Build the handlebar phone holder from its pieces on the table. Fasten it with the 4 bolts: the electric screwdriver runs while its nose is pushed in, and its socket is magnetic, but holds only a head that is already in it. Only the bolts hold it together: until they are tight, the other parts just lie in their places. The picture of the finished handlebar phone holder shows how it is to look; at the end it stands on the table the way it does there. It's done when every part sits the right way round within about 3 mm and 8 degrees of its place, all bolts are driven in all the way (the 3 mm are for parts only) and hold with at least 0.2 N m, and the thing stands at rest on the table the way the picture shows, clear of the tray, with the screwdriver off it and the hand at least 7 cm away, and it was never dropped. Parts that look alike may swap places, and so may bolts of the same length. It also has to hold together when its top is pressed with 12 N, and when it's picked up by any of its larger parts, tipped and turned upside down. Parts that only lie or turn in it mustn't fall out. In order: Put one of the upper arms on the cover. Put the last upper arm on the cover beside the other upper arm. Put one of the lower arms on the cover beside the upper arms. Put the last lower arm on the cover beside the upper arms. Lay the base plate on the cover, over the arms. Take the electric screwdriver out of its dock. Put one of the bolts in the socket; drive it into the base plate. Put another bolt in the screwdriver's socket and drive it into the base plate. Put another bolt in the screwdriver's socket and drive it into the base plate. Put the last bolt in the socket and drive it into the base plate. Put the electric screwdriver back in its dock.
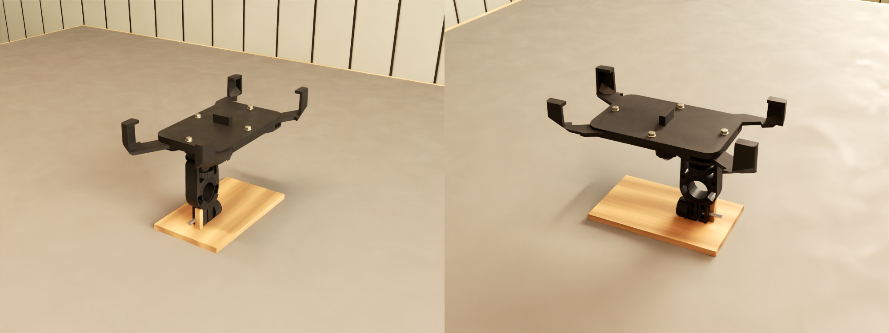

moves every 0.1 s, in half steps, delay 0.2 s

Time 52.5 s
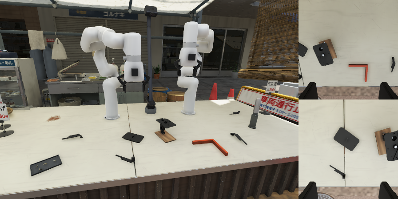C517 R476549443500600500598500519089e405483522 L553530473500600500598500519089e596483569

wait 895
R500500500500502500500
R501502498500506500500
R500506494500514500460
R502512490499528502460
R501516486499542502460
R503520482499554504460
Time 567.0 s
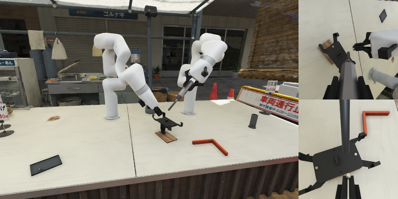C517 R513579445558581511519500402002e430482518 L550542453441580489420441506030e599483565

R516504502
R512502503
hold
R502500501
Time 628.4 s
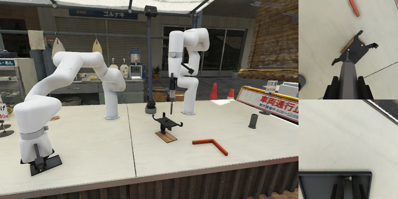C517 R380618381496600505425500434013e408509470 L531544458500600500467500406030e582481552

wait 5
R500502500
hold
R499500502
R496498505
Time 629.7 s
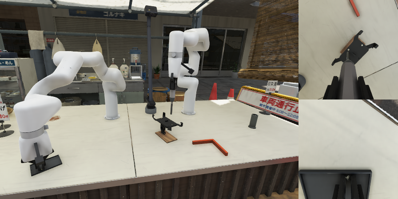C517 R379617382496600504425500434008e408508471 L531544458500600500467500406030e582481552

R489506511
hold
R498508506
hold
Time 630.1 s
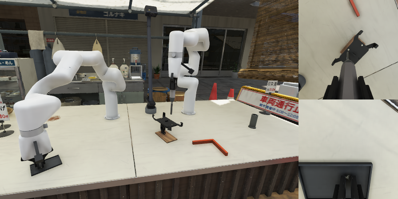C517 R377617384496600504425500434008e407507472 L531544458500600500467500406030e582481552

hold
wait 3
R499506504502500501510
hold
hold
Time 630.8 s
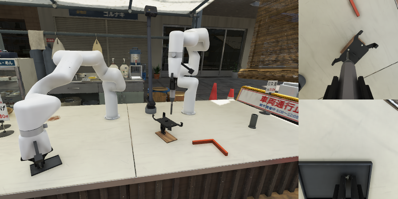C517 R377617384496600504425500434008e407507472 L531544458500600500467500406030e582481552

hold
hold
hold
hold
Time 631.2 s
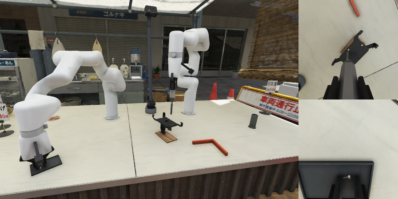C517 R377618385495600505425500434018e407507472 L531544458500600500467500406030e582481552

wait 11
R502496501
R502492501500504500491
R502486501498514499500
R502486501497526501500
R503488503496544500500
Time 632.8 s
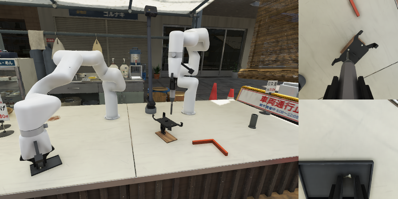C517 R378616385496600505422500438010e408506472 L531544458500600500467500406030e582481552

R509494504494558500500
R507494505493568502500
R512494503493570502500
R511496504494570500500
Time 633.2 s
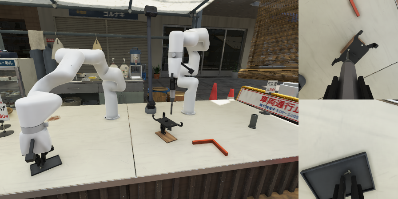C517 R379614385497600502404497473009e410504474 L531544458500600500467500406030e582481552

R507496505493570497500
R507494503493566497500
R507496503494562498500
R507498503496544499500
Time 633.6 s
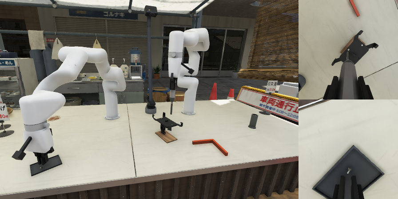C517 R381613386498600498403499524009e414502475 L531544458500600500467500406030e582481552

R503496503498530499500
hold
hold
R500502500500500500500
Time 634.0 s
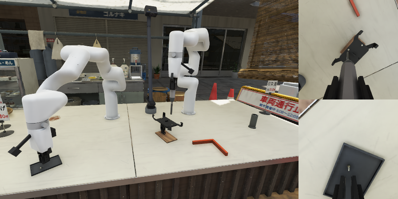C517 R382613387498600497411500546009e416501476 L531544458500600500467500406030e582481552

hold
hold
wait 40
R499504497503500497500
R497508497508500497500
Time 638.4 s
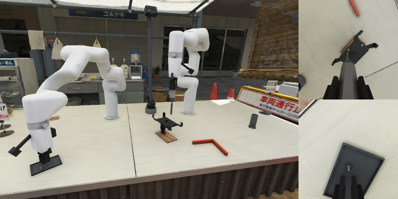C517 R382613387498600497411500546009e416501475 L531544458500600500467500406030e582481552

R497514497513500494500
R498516495511500494500
R496518499509500495500
R499514497
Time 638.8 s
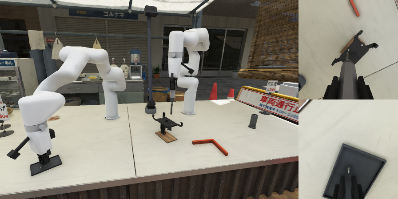C517 R381615386502600503411500546009e414505472 L531544458500600500467500406030e582481552

R503508499
R500506500
hold
R500504500
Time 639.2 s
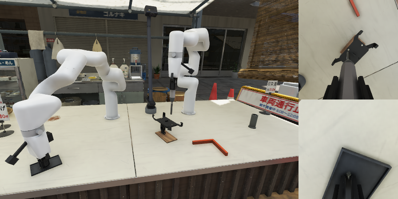C517 R381618386503600506411500546009e413507470 L531544458500600500467500406030e582481552

R500504500
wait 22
R500502500
hold
hold
R498504499
hold
hold
R500504500
hold
hold
hold
hold
hold
hold
hold
hold
hold
hold
hold
hold
hold
hold
hold
hold
R500504500502500501495
hold
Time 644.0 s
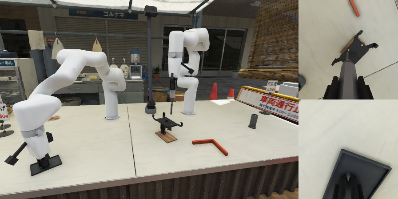C517 R381618385503600505411500546009e413507470 L531544458500600500467500406030e582481552

hold
R499504502500500500494
hold
hold
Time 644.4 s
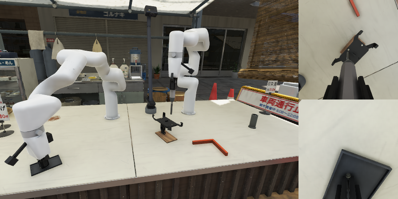C517 R381618385503600506411500546002e413508470 L531544458500600500467500406030e582481552

hold
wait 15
R499498502 L503498499499504502500
R499492502 L504498500499508504500
R503480503501498498500 L510498497496518509500
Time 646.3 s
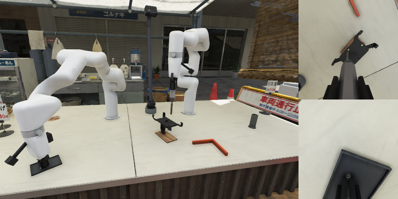C517 R381618385503600506411500546002e413508470 L531544458500600500467500406030e582481552

R507468503499496497500 L515496495494528515500
R519460507500492496500 L524496492492540520500
R533458515501484492500 L529496492488550525500
R553460523498474488500 L532496491485556526500
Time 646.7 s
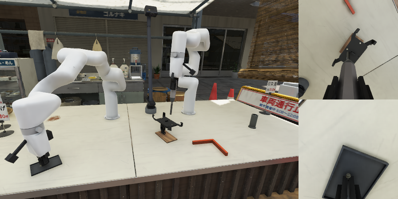C517 R382613386504600506410501544002e414504473 L533544458492600498452494412030e585481556

R568466533498466484500 L532494491481558527500
R580474536497460480500 L532496491476558527500
R590476540498456478500 L533496492474558528500
R593478543495456479500 L534496490470556527500
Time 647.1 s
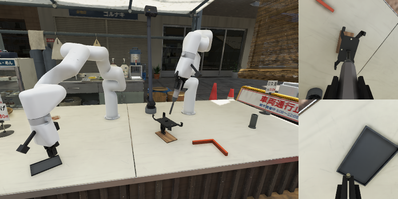C517 R394606392512599506404510525002e415497481 L540543456471596494424473440030e591481562

R595480544494454478500 L532496489469554524500
R593480543492456477500 L529496492470548521500
R590480544490456477500 L526496495474538518500
R591478542488456476500 L519496497480528513500
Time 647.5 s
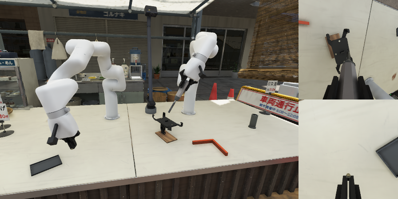C517 R413601401524597508404525491002e417491489 L547543453451586490415450482030e596482565

R592478540488456476500 L512498496486518509500
R592480540485458477500 L505498498493510506500
R595478542484458476500
R593478543484460476500
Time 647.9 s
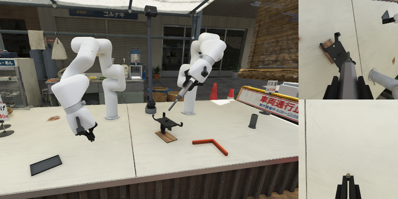C517 R433597410537592510417538459002e419487497 L550542453441580488419442505030e597482565

R593478543482460476500
R595478544480460475500
R593478541479460477500
R591478542477462476500
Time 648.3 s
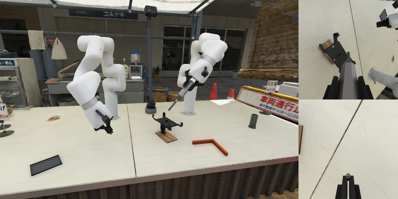C517 R453592419550586511441543432002e422484504 L550542453441580489419441506030e597482565

R591478542475464475500
R589478542475466475500
R593478543475464475500
R593478543471464476500
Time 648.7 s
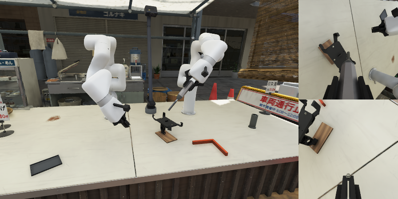C517 R472587428561579512470537412002e425483510 L550542453441580489419441505030e597482565

R589478542471468476500
R589478542471470476500
R585482540473472476500
R579484535476476480500
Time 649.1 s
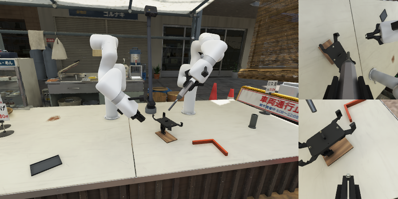C517 R492583437571570514499520402002e427482515 L550542453441580489419441505030e597482565

R569490532481482484500
R554496521487490490500
R545500516491494494500
R536502508495498496500
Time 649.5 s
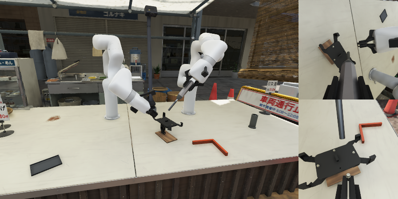C517 R508580444577562515516503401002e429482515 L550542453441580489419441505030e597482565

R532504506
R528506505500500500500
R524504505
R516504502
